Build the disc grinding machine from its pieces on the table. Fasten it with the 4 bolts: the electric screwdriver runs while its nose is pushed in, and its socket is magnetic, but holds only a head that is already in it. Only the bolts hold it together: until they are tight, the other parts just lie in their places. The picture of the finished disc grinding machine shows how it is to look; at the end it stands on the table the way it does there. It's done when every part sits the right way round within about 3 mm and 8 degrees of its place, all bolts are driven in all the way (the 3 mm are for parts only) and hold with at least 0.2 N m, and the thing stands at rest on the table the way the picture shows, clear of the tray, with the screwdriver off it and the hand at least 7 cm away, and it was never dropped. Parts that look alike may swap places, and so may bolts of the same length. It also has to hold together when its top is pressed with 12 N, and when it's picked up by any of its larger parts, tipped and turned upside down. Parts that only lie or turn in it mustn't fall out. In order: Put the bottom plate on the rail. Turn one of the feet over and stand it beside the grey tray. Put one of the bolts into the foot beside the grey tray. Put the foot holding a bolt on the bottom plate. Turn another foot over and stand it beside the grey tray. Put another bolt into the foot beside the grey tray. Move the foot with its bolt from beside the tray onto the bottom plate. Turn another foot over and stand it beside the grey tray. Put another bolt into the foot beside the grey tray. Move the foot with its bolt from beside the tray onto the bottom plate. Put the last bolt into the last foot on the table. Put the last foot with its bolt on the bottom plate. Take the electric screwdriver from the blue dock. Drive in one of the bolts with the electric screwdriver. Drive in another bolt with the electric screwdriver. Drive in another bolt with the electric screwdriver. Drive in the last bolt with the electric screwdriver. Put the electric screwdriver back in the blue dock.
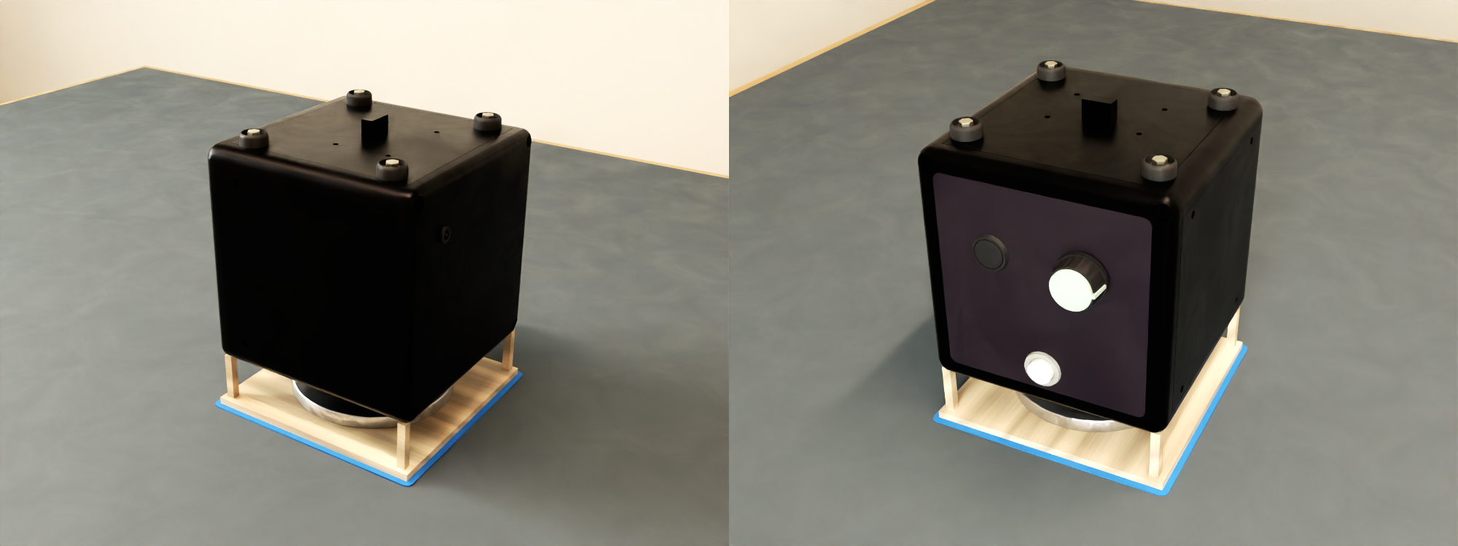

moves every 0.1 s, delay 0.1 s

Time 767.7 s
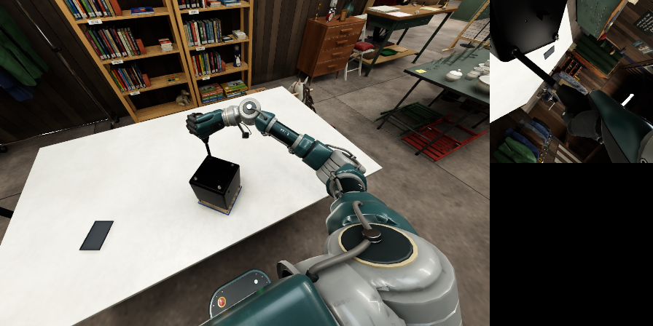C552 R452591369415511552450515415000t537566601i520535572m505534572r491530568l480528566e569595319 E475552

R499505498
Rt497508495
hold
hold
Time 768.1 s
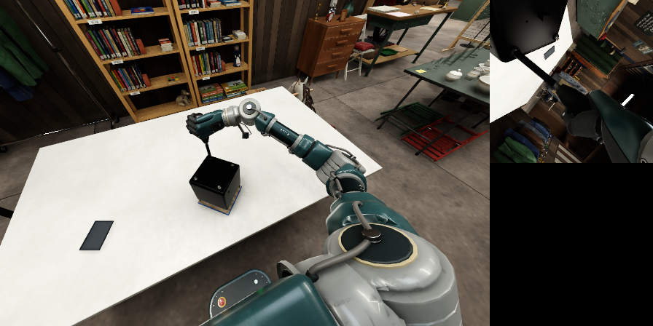C552 R452591369415511552450515415000t536565602i520535572m505534572r491530568l480528566e569595319 E475552

hold
hold
R500504498r498512480
hold
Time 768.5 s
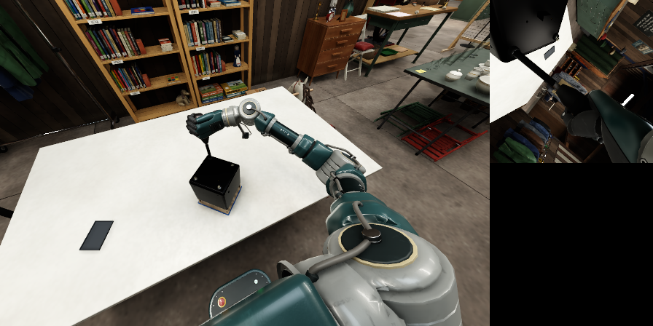C552 R452591369415511552450515415000t536565602i520535572m505534572r491530568l480528566e569595319 E475552

hold
R499505499
hold
hold
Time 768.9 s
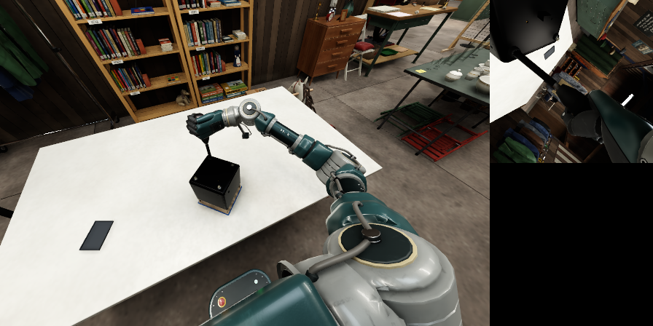C552 R452591369415511552450515415000t536565602i520535572m505534572r491530568l480528566e569595319 E475552

hold
Ri502507482
R500504498
hold
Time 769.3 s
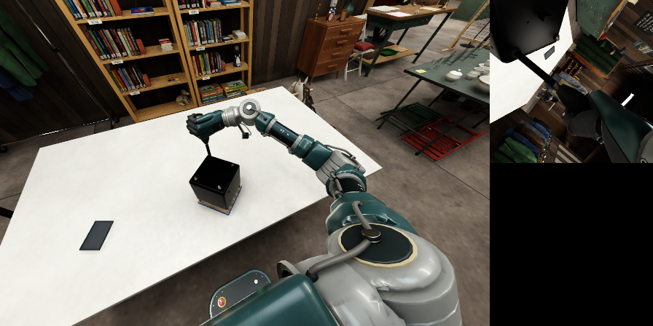C552 R452591369415511552450515415000t536565602i520535572m505534572r491529568l480528566e568595319 E475552

hold
R499505498
hold
hold
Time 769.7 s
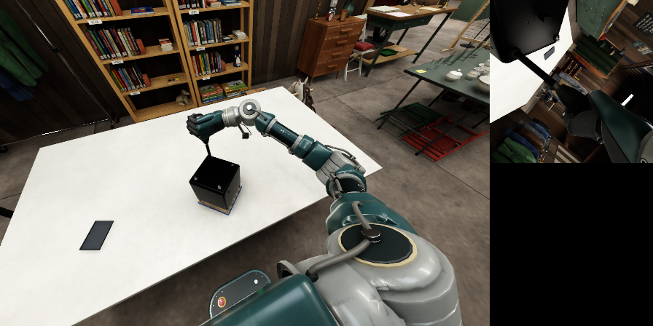C552 R452591369415510551450515415000t536565602i520535572m505534572r491530568l480528567e568595319 E475552

hold
hold
Ri501508482
hold
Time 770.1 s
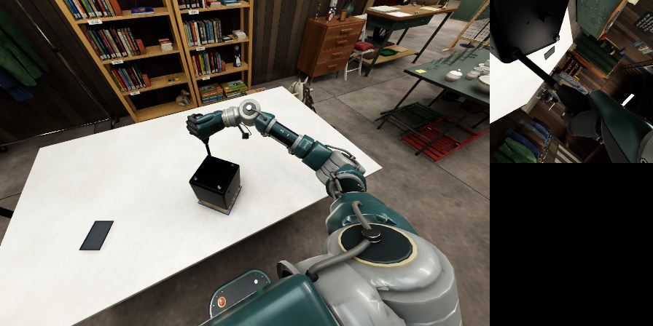C552 R452591369415511552450515415000t536565602i520535572m505534572r491529568l480528566e568595319 E475552

Re507491502
Rr499512481
Rt498509494
hold
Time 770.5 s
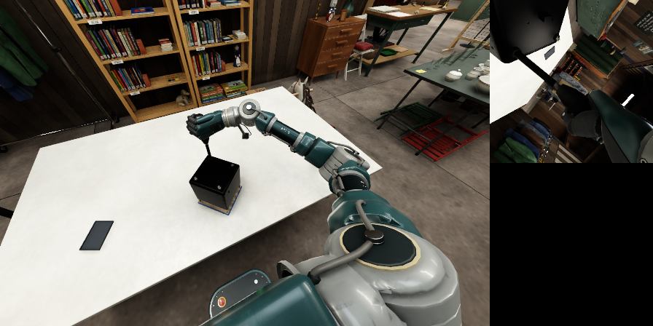C552 R452592369415511552450515415000t536565602i520535572m505534572r491530568l480528566e570592320 E475552

hold
hold
hold
R500502498
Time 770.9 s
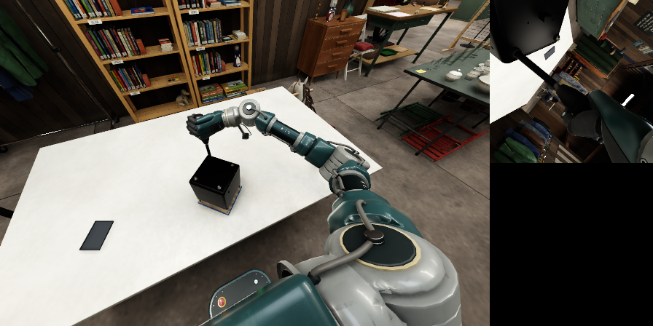C552 R452592369415511552450515415000t537565602i520535572m505534572r491530568l480528566e570592320 E475552

R500498498
R501495498l498511482
R501493497
R501488497t497508495
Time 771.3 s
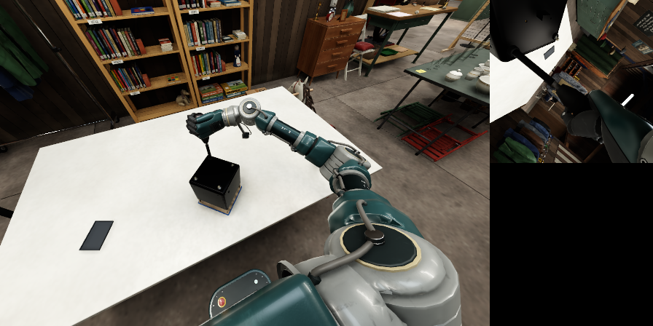C552 R452590369415511552450515415000t537565602i520535572m505534572r491530568l480528566e571592320 E475552

R500481496
R496483486
R490490473
R486494463
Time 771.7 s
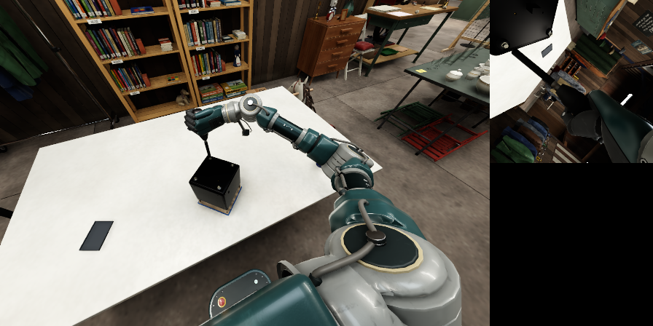C552 R452585367415509552450515415000t537565602i520535572m505534572r491530568l480528567e572590320 E475552

R484496458
R485497460
R488497465r498512480
R491498474
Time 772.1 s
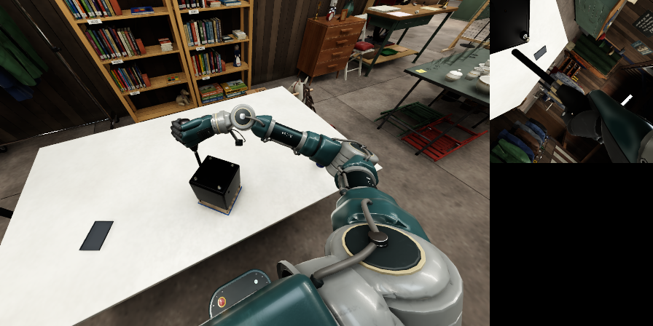C552 R446583351415509552449515415000t537565602i520535572m505534572r491530568l480528567e573587321 E475552

R494500482
R496500489m500510481
hold
hold
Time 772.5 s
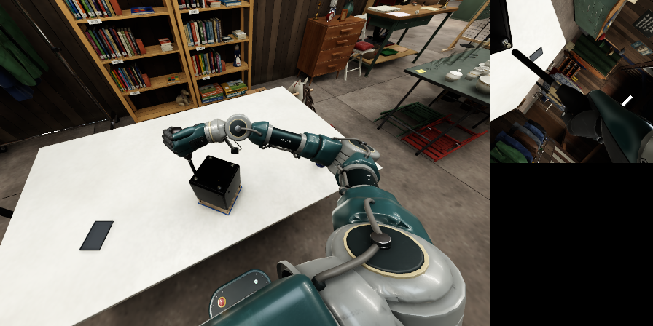C552 R443583343415509552449515415000t537565602i520535572m505534572r491529568l480528567e574586322 E475552

hold
hold
hold
hold
hold
hold
Rl498511481
hold
hold
hold
hold
Ri500508482
Rr499512481
hold
Rt497508495m499510481
hold
hold
Ri501507482
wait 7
Rl499511481
hold
hold
Rt497508496
Rl498511481
hold
hold
Ri502507482
hold
Rt497508494r498512480
hold
Rm500510482
Rt497508495
hold
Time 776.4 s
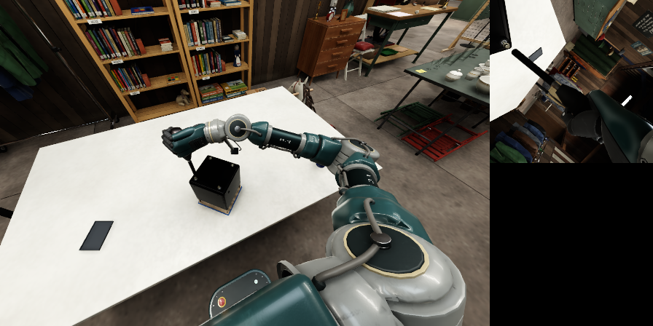C552 R443583343415509552450515415000t537565602i520535572m505534572r491530568l480528566e573586322 E475552

hold
Ri501507482
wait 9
Rm499510482
hold
hold
hold
Rr499512481
Rt498507496
hold
hold
hold
hold
hold
Rl497510482
Rr498512481
Rt497508495
Rl498511482
hold
hold
hold
hold
hold
hold
Rl499511481
hold
hold
hold
hold
Rl498511481
hold
hold
hold
hold
hold
hold
Rm500510481
hold
hold
hold
hold
hold
hold
hold
hold
Rr499512481
hold
hold
hold
hold
hold
hold
hold
hold
Ri500507482
hold
R499500499499500500500
R499501500498500499500
R498502502497500499500m499510482
R498503503497500499500
